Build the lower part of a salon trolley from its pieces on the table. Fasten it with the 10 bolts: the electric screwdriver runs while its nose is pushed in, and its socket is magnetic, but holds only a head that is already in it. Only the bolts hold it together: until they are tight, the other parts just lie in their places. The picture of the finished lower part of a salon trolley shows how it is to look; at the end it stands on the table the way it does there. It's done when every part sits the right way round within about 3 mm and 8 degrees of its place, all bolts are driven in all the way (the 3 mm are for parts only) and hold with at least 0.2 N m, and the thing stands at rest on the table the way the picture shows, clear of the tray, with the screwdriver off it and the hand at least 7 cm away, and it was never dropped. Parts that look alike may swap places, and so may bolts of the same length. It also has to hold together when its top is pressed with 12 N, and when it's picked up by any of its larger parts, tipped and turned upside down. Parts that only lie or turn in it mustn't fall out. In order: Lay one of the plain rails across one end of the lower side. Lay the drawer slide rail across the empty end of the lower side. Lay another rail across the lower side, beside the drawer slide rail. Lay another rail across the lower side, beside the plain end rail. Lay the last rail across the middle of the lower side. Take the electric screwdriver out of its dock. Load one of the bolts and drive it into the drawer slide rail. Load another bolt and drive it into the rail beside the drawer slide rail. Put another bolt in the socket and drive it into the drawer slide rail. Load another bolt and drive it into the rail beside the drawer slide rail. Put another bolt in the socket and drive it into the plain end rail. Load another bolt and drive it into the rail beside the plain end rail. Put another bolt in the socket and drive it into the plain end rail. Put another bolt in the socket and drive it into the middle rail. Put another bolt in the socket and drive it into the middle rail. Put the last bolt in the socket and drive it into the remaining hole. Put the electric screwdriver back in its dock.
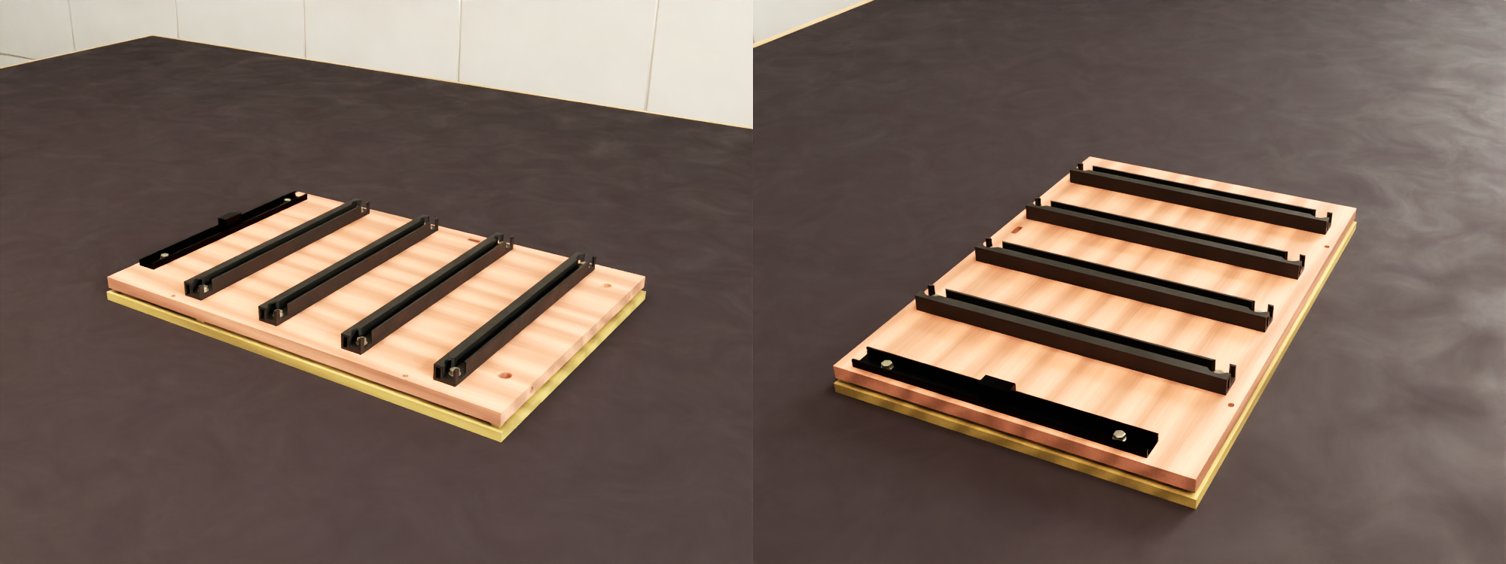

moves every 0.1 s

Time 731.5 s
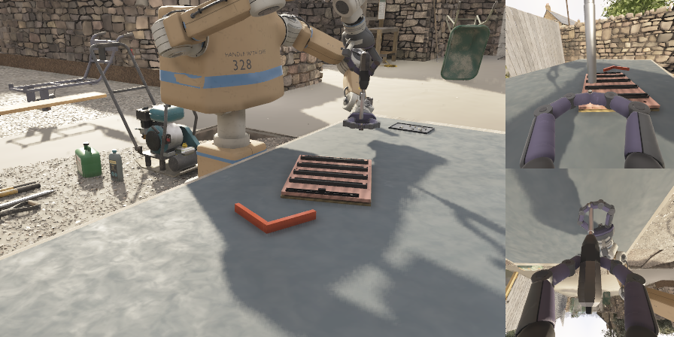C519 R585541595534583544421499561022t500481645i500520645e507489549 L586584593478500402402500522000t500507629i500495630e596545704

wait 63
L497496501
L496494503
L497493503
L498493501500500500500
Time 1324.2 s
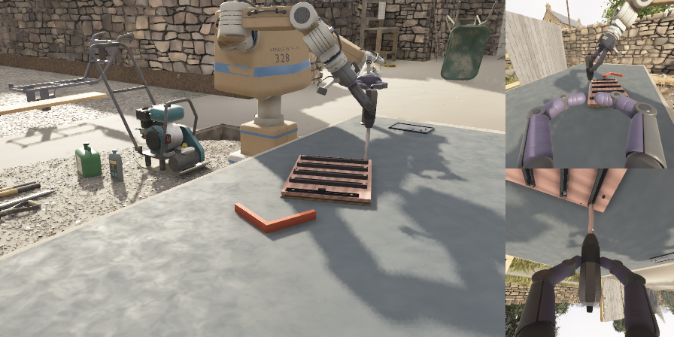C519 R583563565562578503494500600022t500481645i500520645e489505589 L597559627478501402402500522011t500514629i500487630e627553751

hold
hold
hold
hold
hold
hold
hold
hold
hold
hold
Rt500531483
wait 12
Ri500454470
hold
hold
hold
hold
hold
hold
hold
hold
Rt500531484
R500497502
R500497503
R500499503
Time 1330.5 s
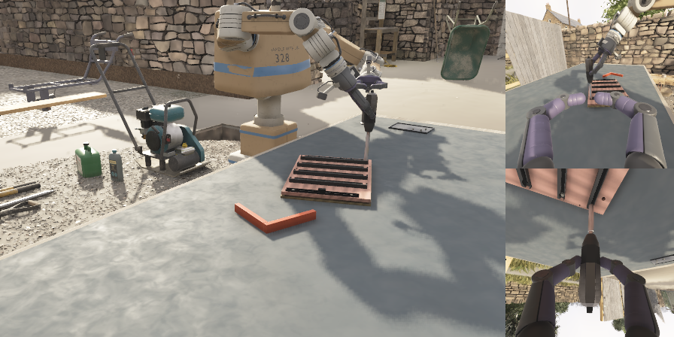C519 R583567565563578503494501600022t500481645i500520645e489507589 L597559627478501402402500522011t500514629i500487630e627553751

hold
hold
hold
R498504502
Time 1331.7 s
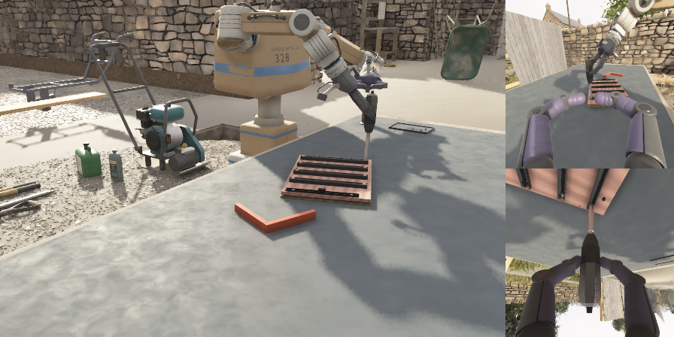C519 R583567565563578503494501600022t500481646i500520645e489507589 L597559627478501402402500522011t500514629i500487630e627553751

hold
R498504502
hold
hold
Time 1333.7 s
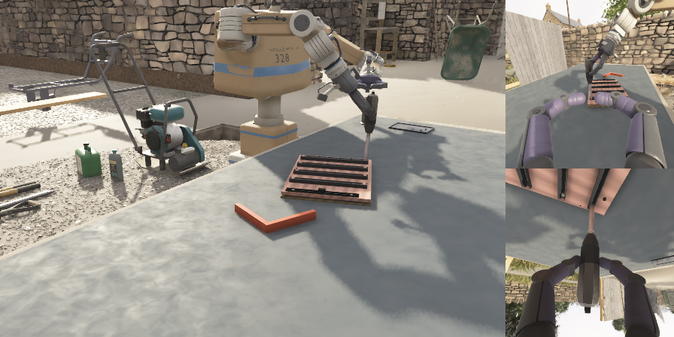C519 R583567565563578503494501600022t500480646i500519644e490511588 L597558627478501402402500522011t500514629i500487630e627554750

Re508526499
Rt500534481i500457474 Le497495499
R498505503e505505501
R499502503501502501500i500457475
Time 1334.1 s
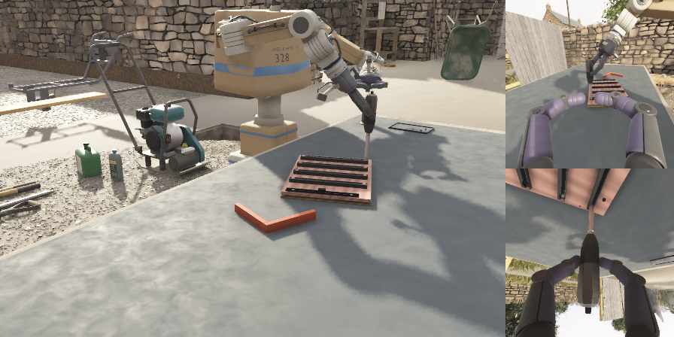C519 R583567565563578504493501600022t500480646i500519644e491517588 L597558627478501402402500522011t500514629i500487630e627553751

R499501503501505501500
R499497503500506501500t500532482i500456473
R498497502500506500500t500532483
R499498502500503500500
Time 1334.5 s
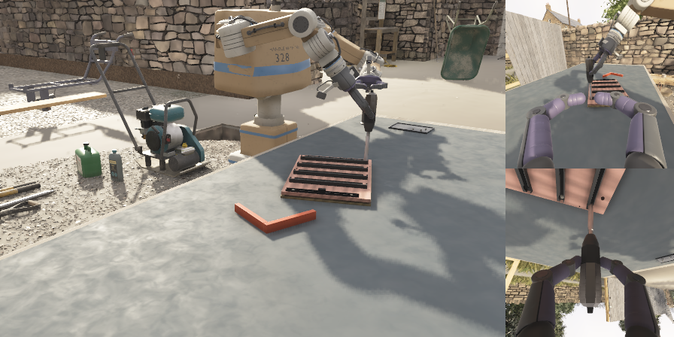C519 R583566565563578499501500600022t500481645i500520645e489518588 L597559627478501402402500522011t500514629i500487630e627553751

R500498502500499500500
R500494502500498501500
R499489502
R499488502i500455472
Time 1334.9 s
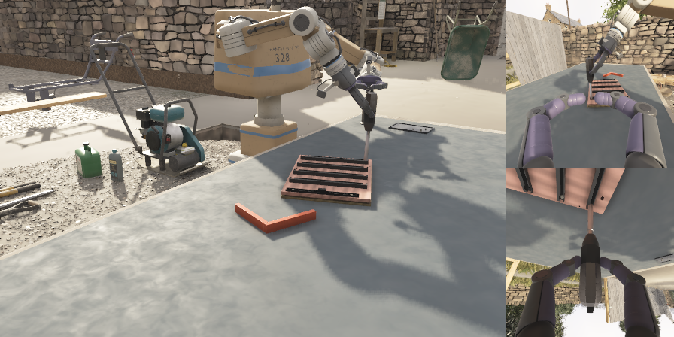C519 R583565565562578501499500600022t500481645i500520645e490516588 L597559627478501402402500522011t500514629i500487630e627553751

hold
R499496502
hold
hold
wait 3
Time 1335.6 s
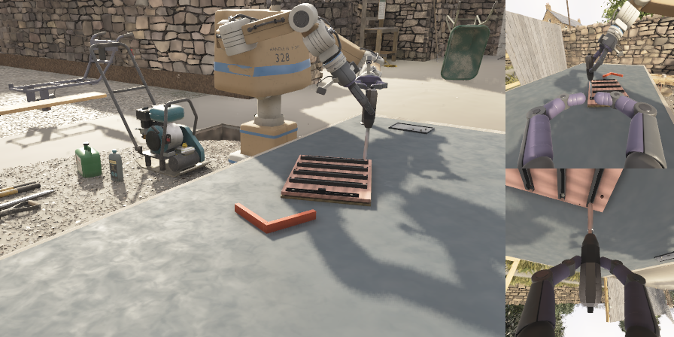C519 R582564565562578500499500600022t500481645i500520645e490516588 L597559627478501402402500522011t500514629i500487630e627553751

hold
hold
hold
hold
hold
hold
hold
hold
hold
hold
hold
Rt500531483i500455471
hold
hold
hold
hold
hold
Rt500531484
hold
hold
hold
hold
hold
hold
Ri500454470
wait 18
Ri500454469
hold
hold
hold
hold
hold
hold
hold
hold
Rt500531485
hold
hold
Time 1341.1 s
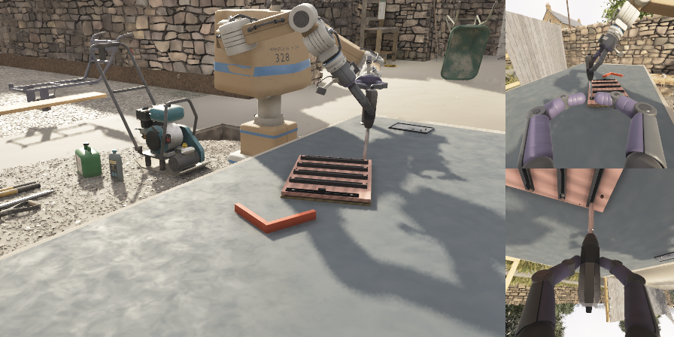C519 R582564565562578500499500600022t500480646i500520645e490516588 L597559627478501402402500522011t500514629i500487630e627553751

Rt500532484
Ri500455470
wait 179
Ri500455469
hold
hold
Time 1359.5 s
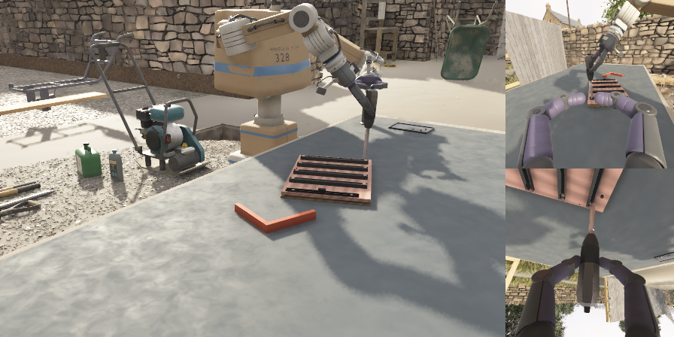C519 R582564565562578500499500600022t500480646i500519645e490516588 L597559627478501402402500522011t500514629i500487630e627553751

hold
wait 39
R499495502 L500498504i500502499
R499491503 L502498509t500498499i500505498
R499484506500499499500 L506498517t500496498i500507497
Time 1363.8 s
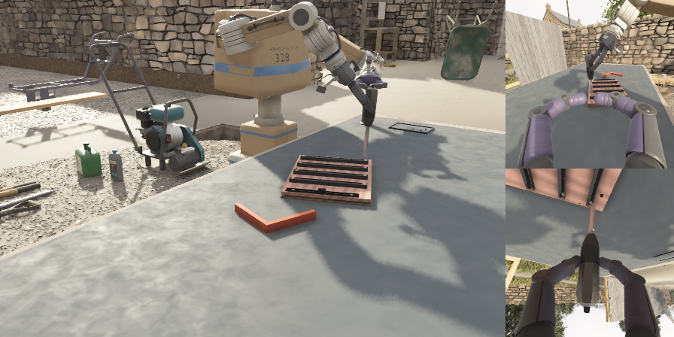C519 R582562566562578501499500600022t500480646i500519645e490515588 L598559629479501402402500521008t500513629i500489629e627553752

R500477512500498499500 L512500527t500499501i500499501
R501474520499496500500 L517501535
R502475530499494500500e500485501 L523503541e510494539
R502478538500493499500e497484501 L527505544
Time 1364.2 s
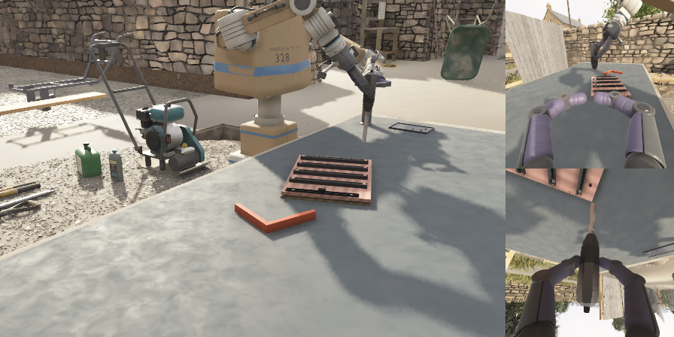C519 R583552575563578504493501600022t500480646i500519645e490511588 L606560644479501402402500521009t500513630i500488630e631552766

R500482543500492499500 L529504545t500501500e506490543
R500485545500491499500e499492501 L529504544499501500500
R500489545500490500500 L530507545
R501485546500490499500 L530503545
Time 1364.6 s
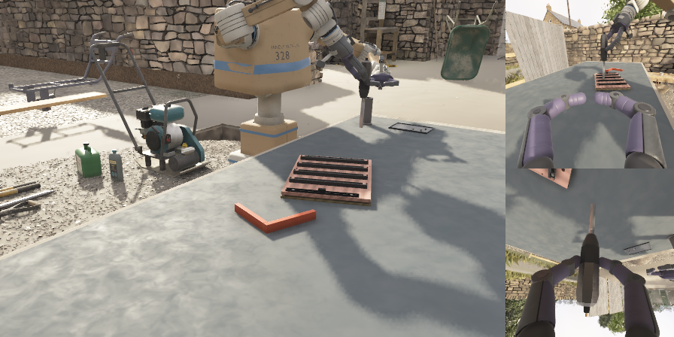C519 R584547594562577511480502598022t500480646i500519645e488507589 L619562663478501402402500522010t500514630i500487630e632547785

R500490548500490500500i500456470 L530507547
R501490547500491499500 L530506547
R501490544500491499500 L528505545
R500491540500492500500 L526504541
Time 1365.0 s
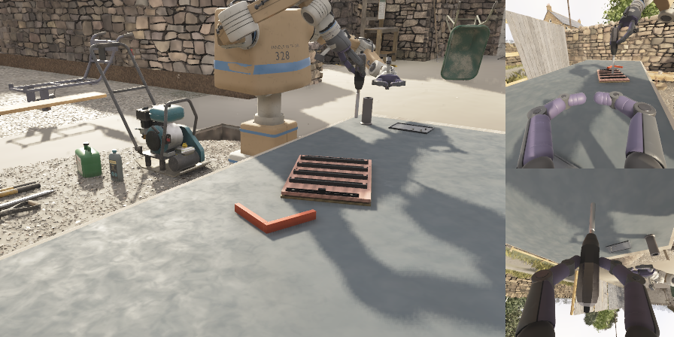C519 R584544613561577519468503595022t500480646i500519645e491506589 L631565682478501402402500522010t500514630i500487630e629542801

R499491535500493500500 L524504537
R499493528500494499500e507495503 L520503530
R499494519501495499500 L513501520e499496508
R498496511501497500500 L506499511
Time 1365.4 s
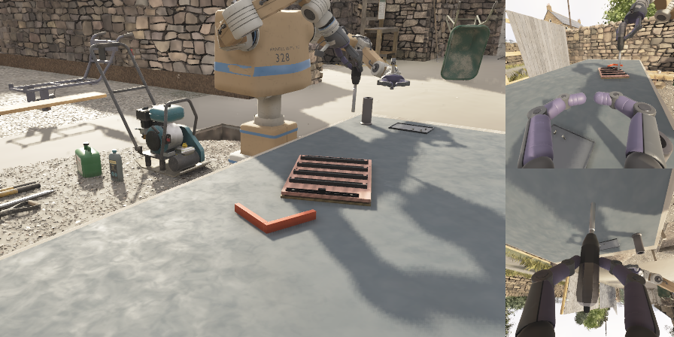C519 R584542623560577523461503592022t500480646i500519645e494504590 L638567693478501402402500522010t500514630i500487630e627539808

L502497504
hold
R499498500
hold
hold
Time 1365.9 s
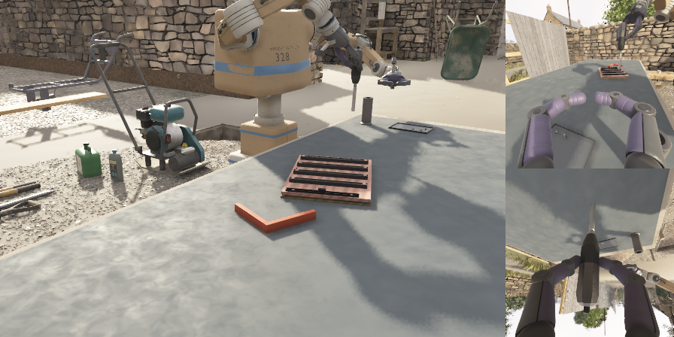C519 R584541624560577524460502592022t500480646i500519644e494504590 L639566694478501402402500522010t500514630i500487630e627538808

hold
hold
hold
L499498501
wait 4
B500493500
B500479499
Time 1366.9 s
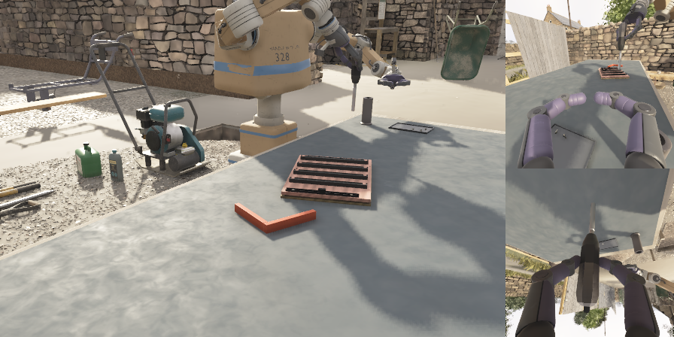C519 R584541623560577523460503592022t500480646i500519644e493504589 L638566693478500402402500522010t500514630i500487630e626538808

B500464499
B500453499
L497498498 B500448498
B500448498
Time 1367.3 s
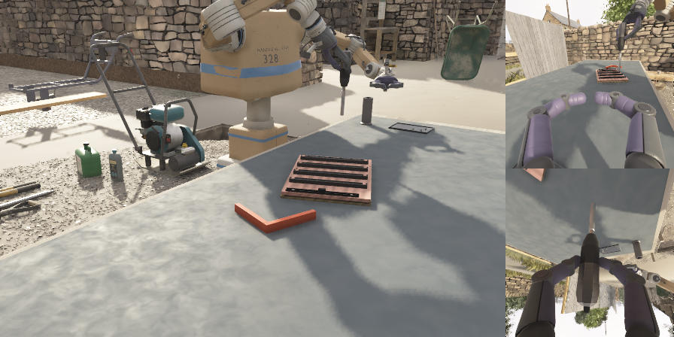C519 R570541606560576524461502592022t500480646i500519644e481504575 L625566675477501403403500523010t500514630i500487630e616538793

B500458498
B500473499
hold
hold
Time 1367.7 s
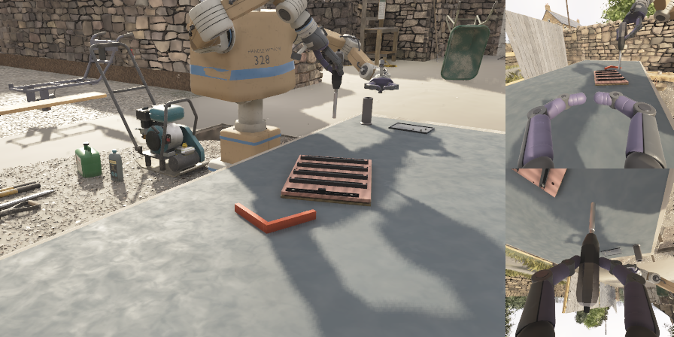C519 R564541598560576523461502592022t500480646i500519644e475503565 L620566668477501403403500523010t500514630i500487630e608538783

hold
hold
hold
hold
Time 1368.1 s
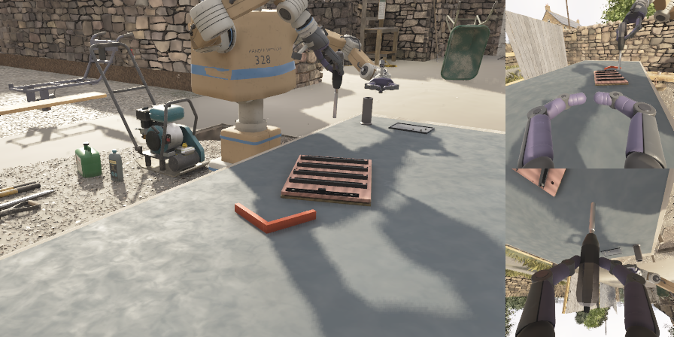C519 R564541599560576523461502592022t500480646i500519644e474504565 L620566668477501403403500523010t500514630i500487630e608538783

hold
hold
hold
hold
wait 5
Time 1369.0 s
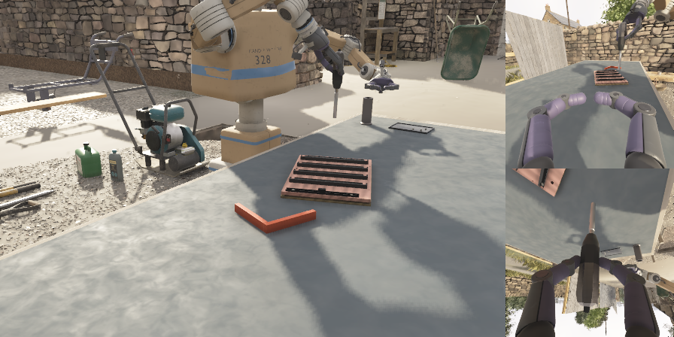C519 R565541599560577523461502592022t500480646i500519644e474504565 L620566668477501403403500523010t500514630i500487630e608538783

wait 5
L500499504
L502499511
L508503516506500499500
L516508517515499498500
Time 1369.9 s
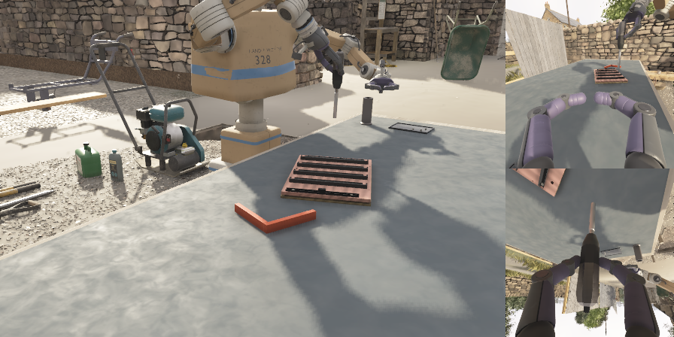C519 R565541599560577523461502592022t500480646i500519644e474504565 L622567672477504403403500523010t500514630i500487630e608537785

L525514514526498497500
L533519510537497496500
L537522506544496495500
L538524502547495494500
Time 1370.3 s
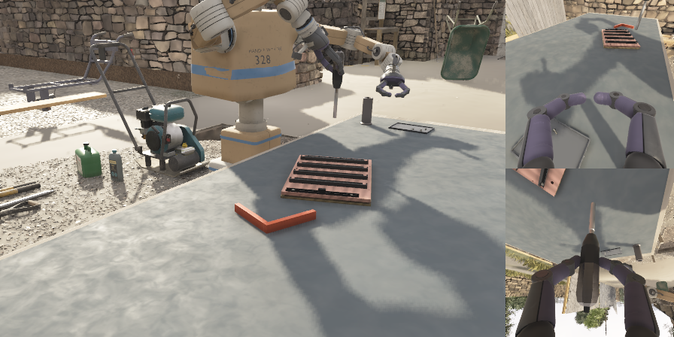C519 R565541599560577523461503592022t500480646i500519644e474504565 L635577677483549415402495517010t500514630i500487630e612527781

L536526499547495494500e529469426
L535528497548494493500
L531527498542494492500
L523526498534495492500
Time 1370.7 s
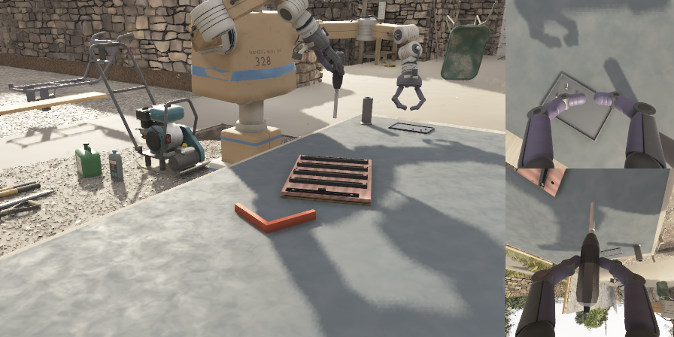C519 R565541599560577523461503592022t500480646i500519644e474504565 L649589677492588453400494507010t500514630i500487630e621516749

L515524498524496493500
L506519498512498496500
L500513500
hold
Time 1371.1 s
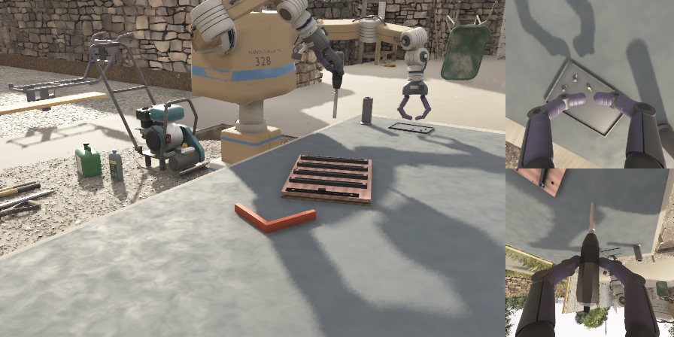C519 R565541599560577523461502592022t500480646i500519644e474504565 L655599678499598479400499502010t500514630i500487630e619517731

hold
L499499500
hold
hold
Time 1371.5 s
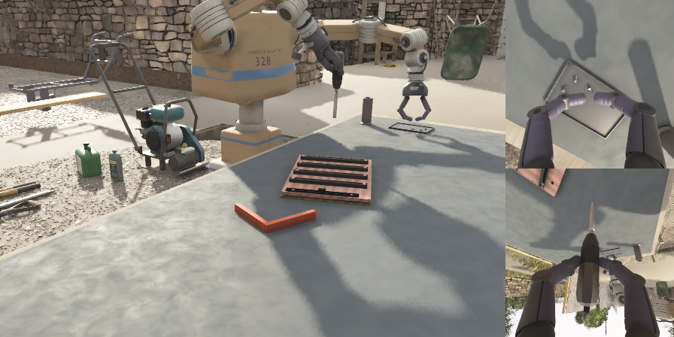C519 R565541599560576523461502592022t500480646i500519644e474504565 L655600677499598480400500502010t500514630i500487630e619517730

hold
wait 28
L498501502
L498505502500499500500
L498509502
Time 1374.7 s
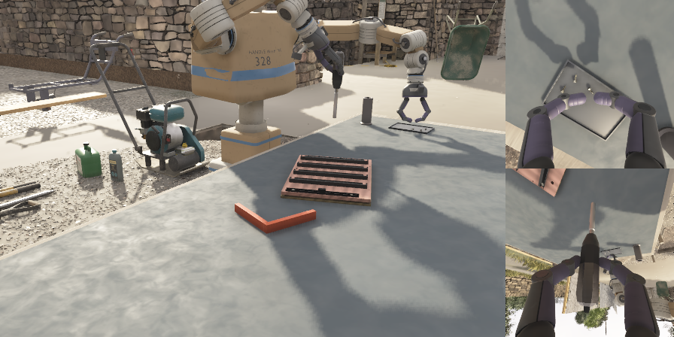C519 R565541599560576523461502592022t500480646i500519644e474504565 L655601678500598480400500501010t500514630i500487630e619518731

L499513501500499500500
L498513501
Rt500533483 L497510501
L497506501
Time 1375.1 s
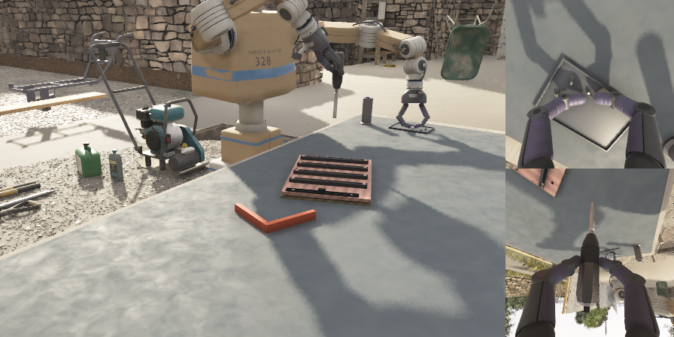C519 R565541599560577523461502592022t500480646i500519644e474504565 L655607678499598480400500501010t500514630i500487630e619521730

L498503501
L498501501
hold
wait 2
L499499502
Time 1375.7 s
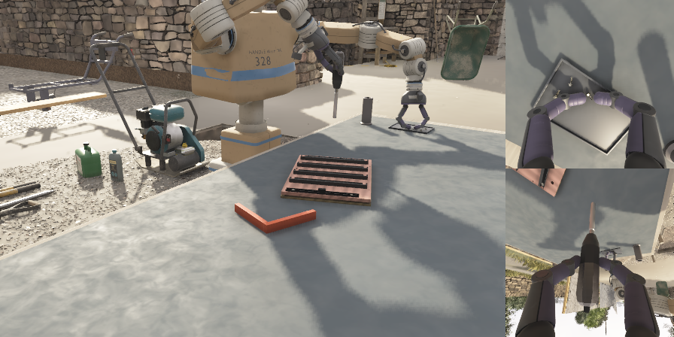C519 R565541599560576523461502592022t500480646i500519644e474504565 L655608678500598480400500501010t500514630i500487630e619522730

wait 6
L498499501
hold
L498499501
hold
L498499501
L498500501
hold
hold
hold
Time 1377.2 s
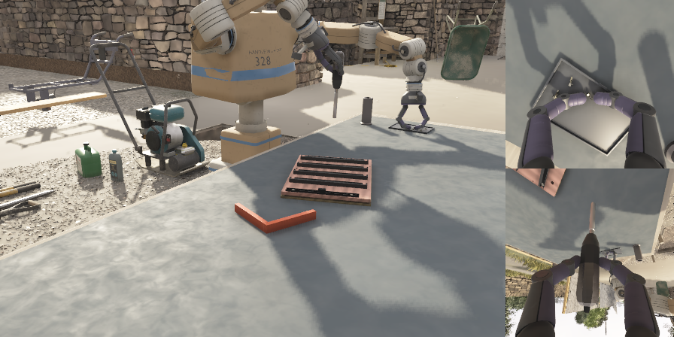C519 R565541599560576523461502592022t500480646i500519644e474504565 L655608678500598480400500501009t500513630i500487630e619522730

Lt500498501i500502501
L499499501t500495500i500505500
hold
Lt500496500i500505500
Lt500497500i500505500
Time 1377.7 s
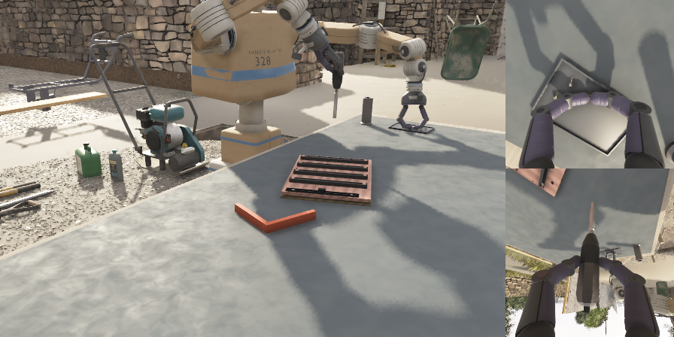C519 R565541599560576523461502592022t500480646i500519644e474504565 L655608678500598480400500501001t500509630i500491630e619522730

Lt500500499i500502499
Ri500456471 Lt500498498i500505497
Lt500496498i500507496
Le497516494
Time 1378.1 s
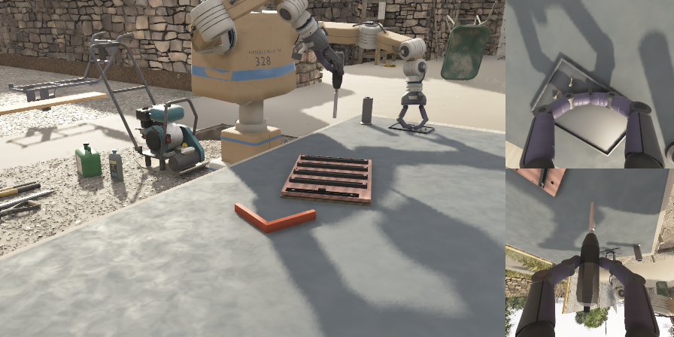C519 R565541599560576523461502592022t500480646i500519645e474504565 L655608678500598480400500501000t500508629i500494630e619522730

hold
hold
hold
hold
hold
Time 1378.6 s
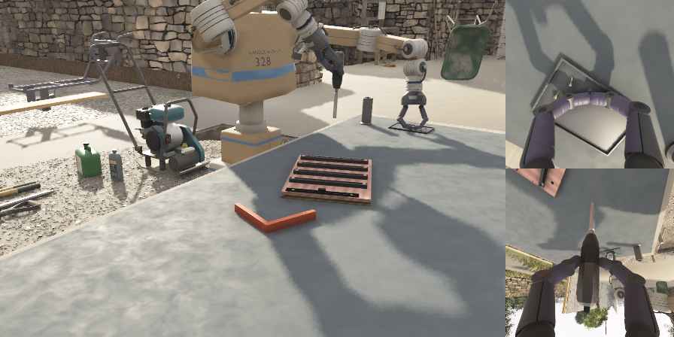C519 R565541599560576523461502592022t500480646i500519645e474504565 L655608678500598480400500501000t500507629i500494630e618526729

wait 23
R499496501
R499491501 L498497501
R501485501e502488503 L498494501
R505481500 L498487501
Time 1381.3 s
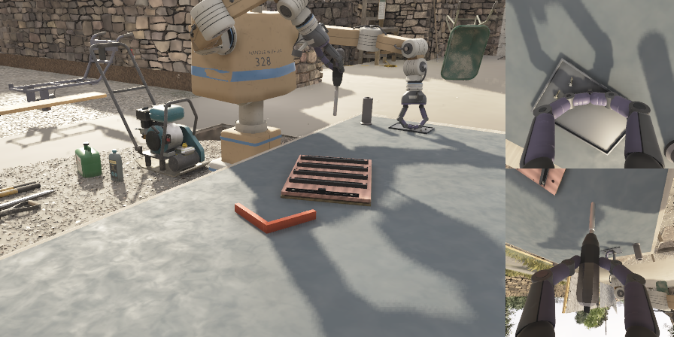C519 R565539599560576523461502592022t500480646i500519645e474502566 L655607677500598480400500501000t500507630i500494630e618525729

R510478498e509481507 L496481499499499500500
R515476496e512477510 L490474493496499500500
R520474494 L483472486493500500500
R525478493 L476476477488500499500
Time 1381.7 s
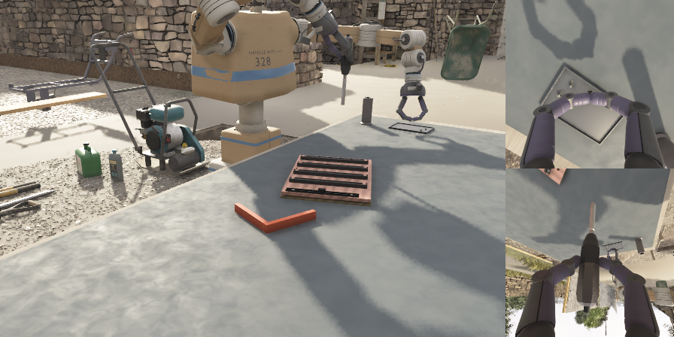C519 R571529597560577524461502592022t500480646i500519645e479493570 L652598674500597474400500500000t500507630i500494630e620522734

R527484492 L470482470484499499500
R525488492 L468487466481499500500
R520489493 L467491464480500500500
R516491495 L466493463480500500500
